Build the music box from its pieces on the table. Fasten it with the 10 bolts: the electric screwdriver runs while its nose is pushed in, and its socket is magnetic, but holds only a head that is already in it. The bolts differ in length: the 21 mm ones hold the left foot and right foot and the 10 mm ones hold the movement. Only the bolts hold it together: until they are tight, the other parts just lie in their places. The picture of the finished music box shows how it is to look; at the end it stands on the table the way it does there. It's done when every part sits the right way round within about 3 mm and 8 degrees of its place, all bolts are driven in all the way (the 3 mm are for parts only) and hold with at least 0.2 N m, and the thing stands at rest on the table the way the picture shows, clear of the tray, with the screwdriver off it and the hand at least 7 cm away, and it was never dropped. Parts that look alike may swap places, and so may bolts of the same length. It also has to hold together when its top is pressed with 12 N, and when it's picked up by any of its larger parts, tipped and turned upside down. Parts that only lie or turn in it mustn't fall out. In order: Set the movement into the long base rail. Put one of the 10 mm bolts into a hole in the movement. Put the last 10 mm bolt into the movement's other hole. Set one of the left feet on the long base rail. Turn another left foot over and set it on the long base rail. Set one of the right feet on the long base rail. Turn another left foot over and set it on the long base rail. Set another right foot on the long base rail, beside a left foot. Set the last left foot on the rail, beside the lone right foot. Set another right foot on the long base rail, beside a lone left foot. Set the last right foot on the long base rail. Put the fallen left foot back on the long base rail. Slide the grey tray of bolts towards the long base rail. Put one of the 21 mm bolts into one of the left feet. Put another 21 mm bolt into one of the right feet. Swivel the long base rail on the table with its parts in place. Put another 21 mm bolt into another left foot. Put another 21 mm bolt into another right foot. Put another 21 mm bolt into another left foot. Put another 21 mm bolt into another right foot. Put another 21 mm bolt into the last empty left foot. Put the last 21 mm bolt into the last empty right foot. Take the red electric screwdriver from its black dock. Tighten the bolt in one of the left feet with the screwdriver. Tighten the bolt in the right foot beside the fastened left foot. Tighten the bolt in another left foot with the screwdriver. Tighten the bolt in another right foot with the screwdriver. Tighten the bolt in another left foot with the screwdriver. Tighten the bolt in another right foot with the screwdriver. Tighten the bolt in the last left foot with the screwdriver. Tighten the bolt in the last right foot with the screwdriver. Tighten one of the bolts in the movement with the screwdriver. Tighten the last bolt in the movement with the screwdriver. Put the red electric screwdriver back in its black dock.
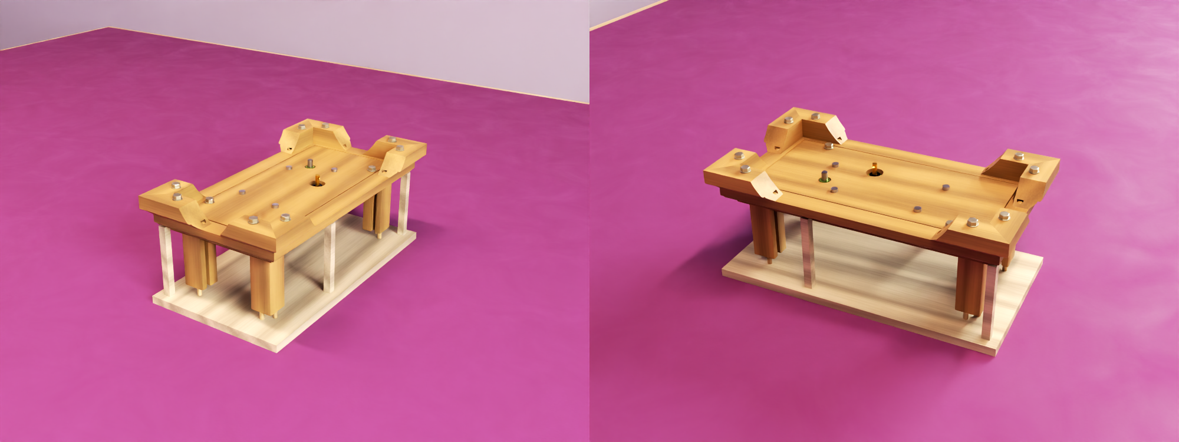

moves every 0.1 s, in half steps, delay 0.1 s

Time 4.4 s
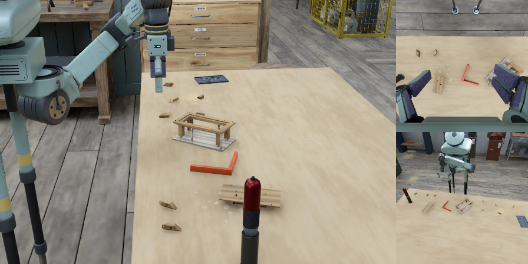C524 R470615583500600500492500600120e433594656

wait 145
R500500500500500500460
R507506496500494500460
R515516489500484500460
R532532481500468498460
R546546472501452496460
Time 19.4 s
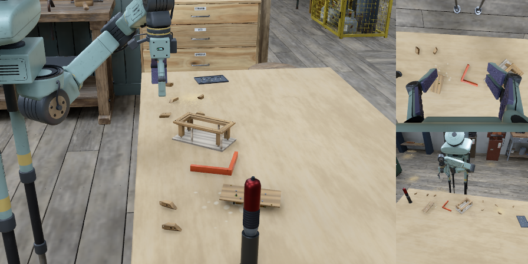C524 R473619581500600500480500598091e434593655

R554554466499442496461
R559560463499436496500
R563560462499432496500e539504469
R566558459501432494500e548512465
R568562457501432494500e553520460
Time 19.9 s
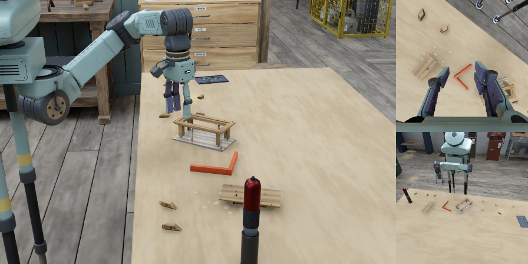C524 R488634571503600502431500573052e442592647

R566562459501432494500e556530458
R566562459501432494500
R567560457501430494500
R566558459503430495500
R568556461503432497500
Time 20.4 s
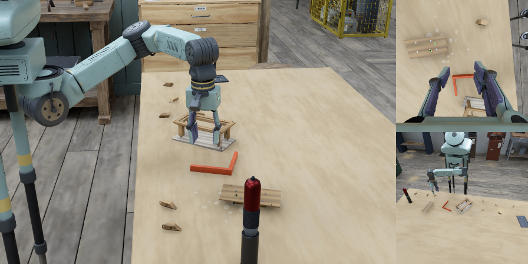C524 R505649561503600507402502519052e456596633

R568558461503434497500
R568560459503432497500
R561558462503436497500
R556558467503440497500
R546546474501454496500
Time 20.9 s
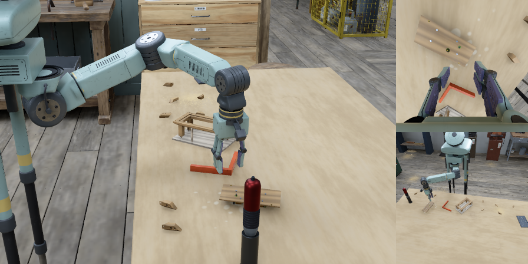C524 R522665551499599511408503462052e466602615

R531530483501470496500
R517514490500484498500
hold
hold
hold
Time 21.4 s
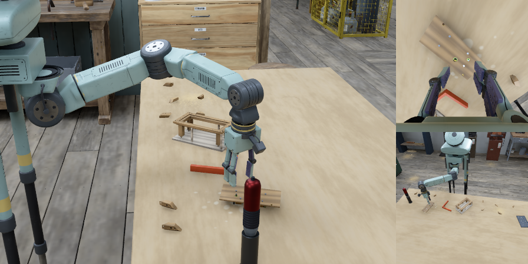C524 R526669548498599511414504449052e469605611

hold
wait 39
R500502500
R502506499
R502514499
R501528496
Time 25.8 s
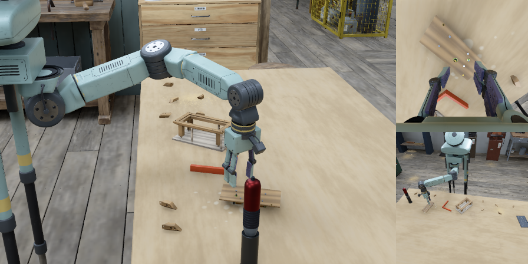C524 R526670548499599511414505449052e469605611

R500538498
R500536498
R502524499
R502518499
R502514500
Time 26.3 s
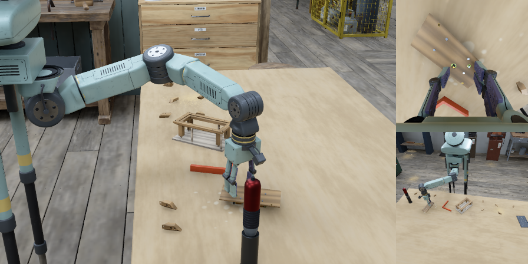C524 R527678548499599511414505449052e470609610

hold
hold
R500500500500500500460
R500500500500500500460
R500500500500500500460
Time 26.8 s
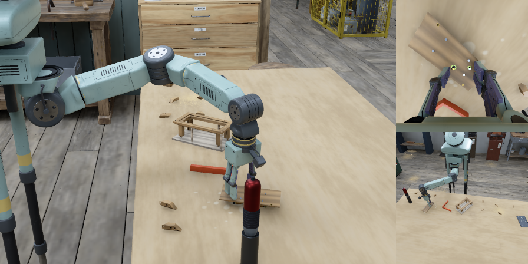C524 R527679548499599511414504449043e470609610

R500500500500500500460
R500500500500500500490
R500500500500500500490
R500500500500500500490
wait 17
R500498500
R500488500
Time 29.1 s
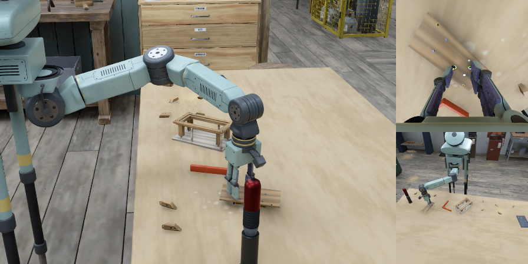C524 R527679548499599511414505449039e470609610

R500474502
R493454511500502500500
R487442526
R477452552498506500500
R465472574496508499500
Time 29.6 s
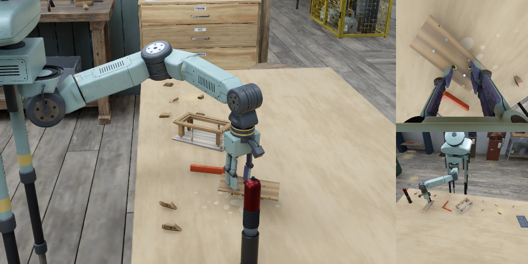C524 R525669552499599511413505450039e467604616

R459484589496508499500
R459486591498508501500
R459486589498510501500
R459486591498510501500
R457486590498510501500e442510584
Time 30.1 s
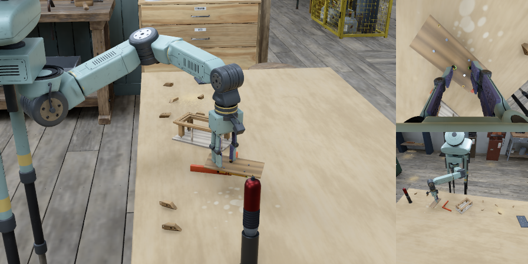C524 R515665574501600508409504458039e453599639

R455486588498510501500e444530583
R457488590498510501500
R461488591496508501500
R459488589496508501500
R458488586498510501500
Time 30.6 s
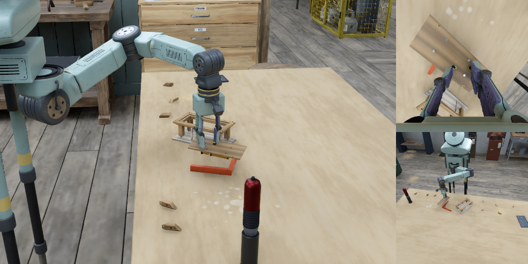C524 R504662598501600505406502466039e436604659

R456486586498510501500
R455484588498508501500
R455486588496508501500
R458490584496510501500e422500532
R463492581498510501500
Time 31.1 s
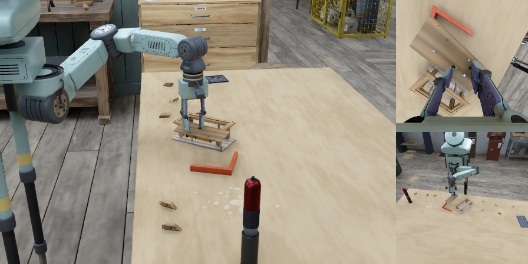C524 R492658620501600501403501474039e415605671

R464492576498508500500
R471492557498506500500
R481492536
R492494516
hold
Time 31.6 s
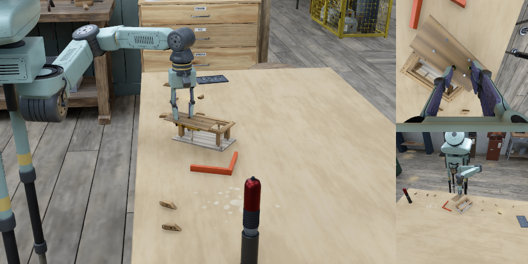C524 R485657635501600500402501480039e403607674

hold
R500500500
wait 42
R503498505
R507500514498500500500
R515502531496500501500
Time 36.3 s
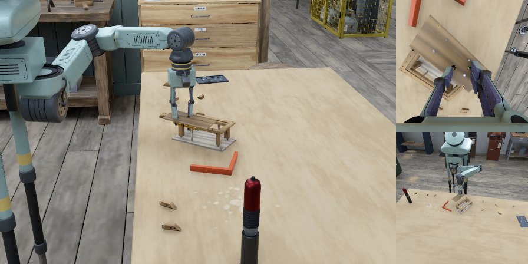C524 R485657636500600500402500479039e404607674

R528502552492500500500
R539504566490500499500
R543508573490500499500
R543516567492500498500
R534526552497500495500
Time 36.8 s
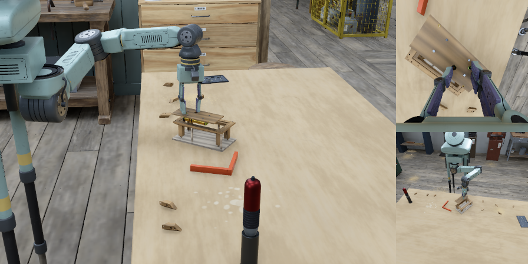C524 R494658651499600491402498480039e407612675

R524530535501500494500
R512528517502500492500
R503520505
R500508500501500496500
hold
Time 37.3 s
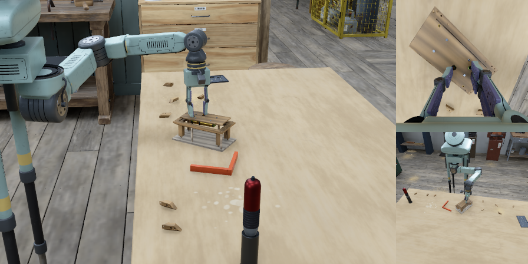C524 R498665658504600492402502479039e407616676

hold
hold
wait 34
R498502500502500500500
R498506500502500499500
R498508500502502499500
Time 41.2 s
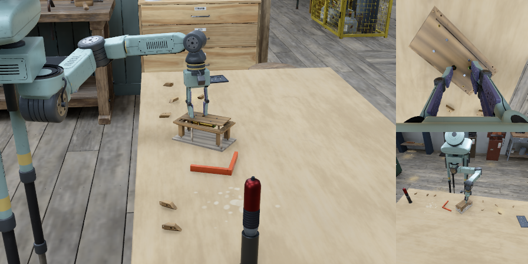C524 R498665657504600493402502479039e407616676

R500508500502500499500
R500506500502500499500
R500506500
R498506500
hold
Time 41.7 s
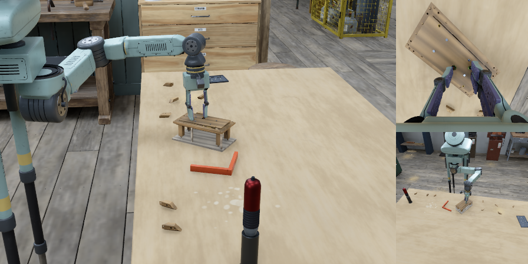C524 R498668657505600494402504480039e406617676

R497500497
R494500499
hold
R496500499
R498500500498500501500
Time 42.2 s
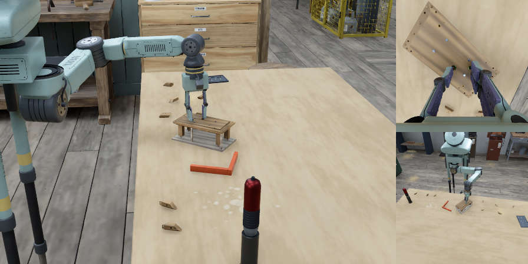C524 R497668657505600494402504480039e406617676

hold
R500500502496500501500
R501500502496500501500
R501500502497500503500
hold
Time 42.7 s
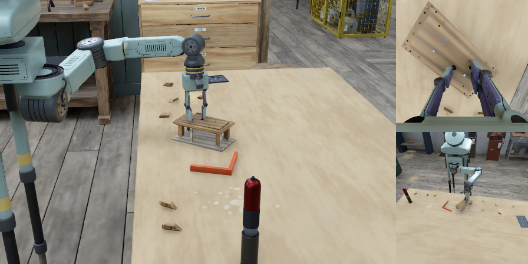C524 R497668657503600491402501480039e407618676

R500500500500500502500
R502502500501500502500
hold
hold
hold
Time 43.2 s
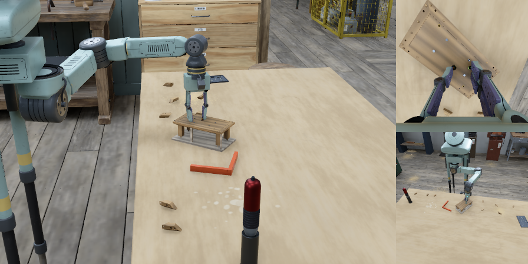C524 R497669657500600492402499480039e408617676

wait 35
R500500500500500500514
R500500500500500500511
hold
hold
hold
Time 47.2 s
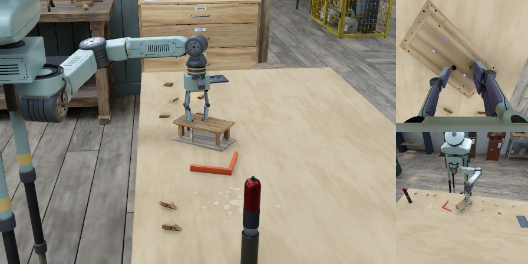C524 R497669657500600492402499480050e408617676

hold
R500494500
R500482500
R500472500
R500468498
R500474498
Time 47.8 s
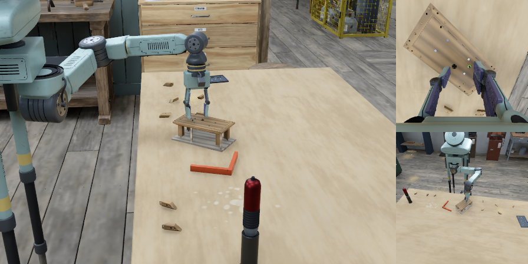C524 R497665657501600492402499480050e408615675

hold
hold
hold
hold
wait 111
R500494500
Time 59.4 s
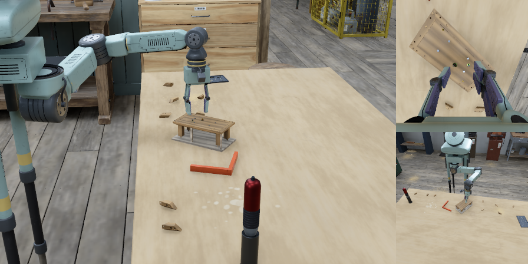C524 R497662657500600492402499480050e409614675

R498484501
R498474501
R498472501
R500478500
R500490500
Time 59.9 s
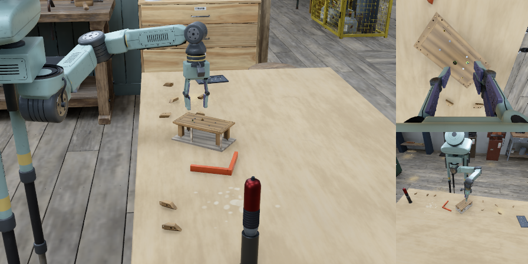C524 R497657657500600492402499480050e408611674

hold
hold
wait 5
B500502500
B501504500
B502507500
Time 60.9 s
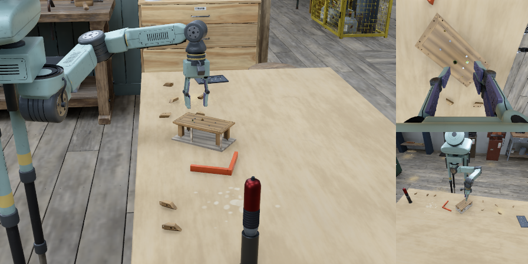C524 R497656658500600492402499480050e409611675

B502510500
B503514500
B504517500
B504519500
B504522500
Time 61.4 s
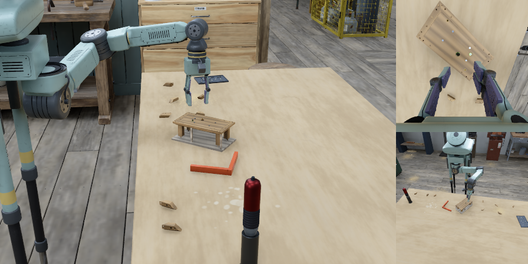C524 R498656666500600492402499480050e410611683

B505524500
B506527500
B507529500
B507532500
B507534500
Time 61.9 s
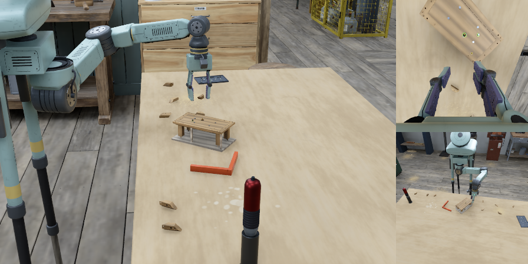C524 R500656680500600492402499480050e412611697

B508536500
B508538500
B509540499
B509541499
B510543500
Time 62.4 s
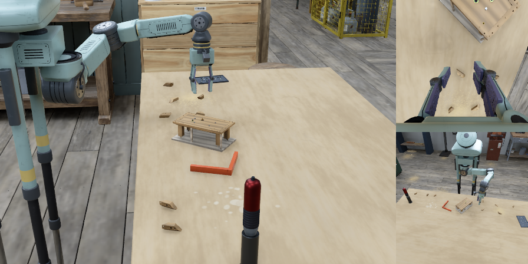C524 R503656700500600492402499480050e415611717

B509544500
B509545500
B510547500
B510547500
B510547500
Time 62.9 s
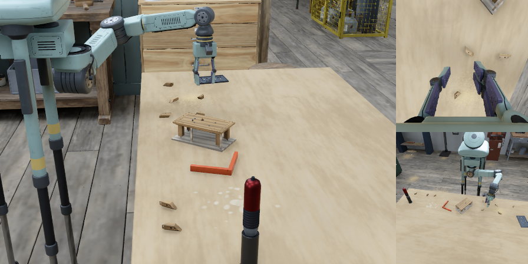C524 R506656725500600492402499480050e418611742

B510547500
B511548500
B511547500
B511547500
B510546500
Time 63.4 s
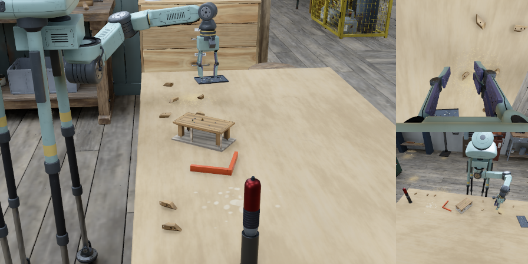C524 R510656750500600492402499480050e422611767

B509546500
B509545499
B510545499
B510543500
B509542500
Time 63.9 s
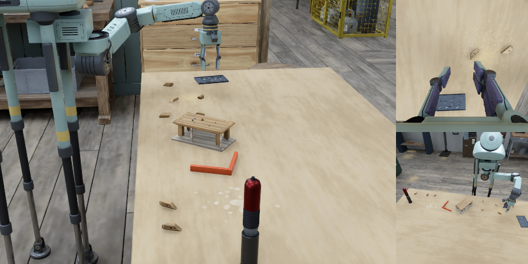C524 R514656773500600492402499480050e425611791

B508539500
B508538500
B508536500
B508535500
B507533500
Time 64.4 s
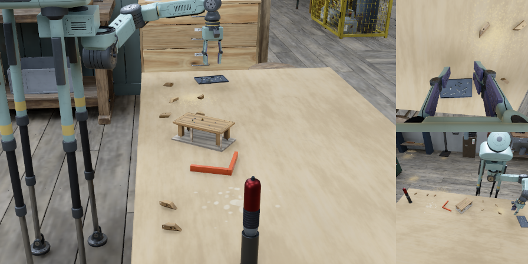C524 R516656793500600492402499480050e428611810

B506530500
B506528500
B506525500
B505522500
B504520500
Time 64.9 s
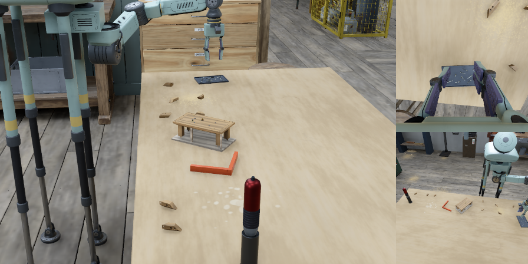C524 R518657808500600492402499480050e430611825

B504517500
B503514500
B502511500
B502508500
B501506500
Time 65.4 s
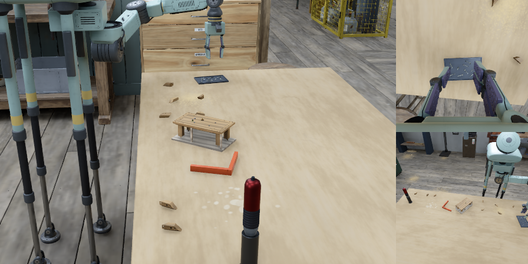C524 R519656815500600492402499480050e431611832

hold
hold
hold
hold
hold
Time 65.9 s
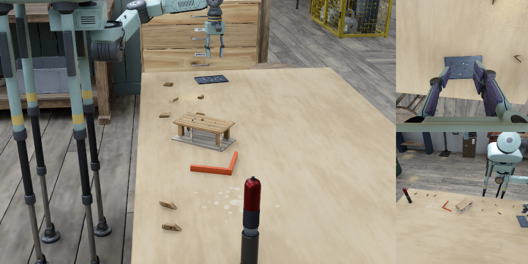C524 R519656815500600492402499480050e431611832

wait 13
R500500502500500500463
R497506512
R491514527502498500500
R485526552506496501500
R480532571508494500500
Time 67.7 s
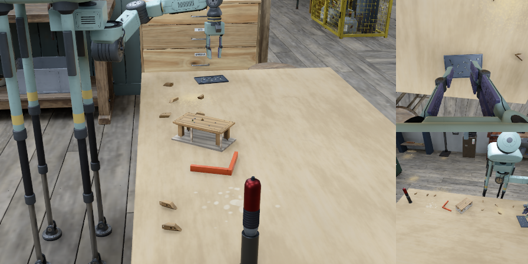C524 R518658819500600493402499479027e429612833

R473538582508494500500
R472536578508494500500
R481526559508496500500
R488514540
R495504519
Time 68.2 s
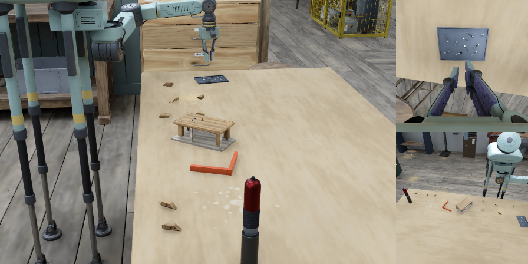C524 R513666837500600500403500475013e422615835

hold
hold
hold
hold
hold
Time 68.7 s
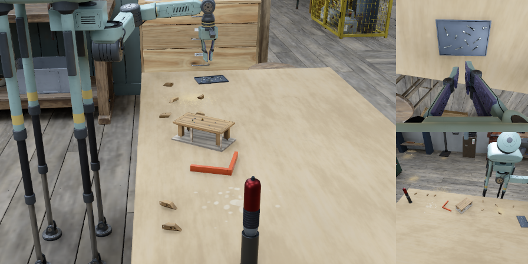C524 R512667839500600500403500475013e422615835

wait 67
R500502498500494500500
R503504497500482500500
R506508491500466500500
R508510485500446500500
R509512482500432500500
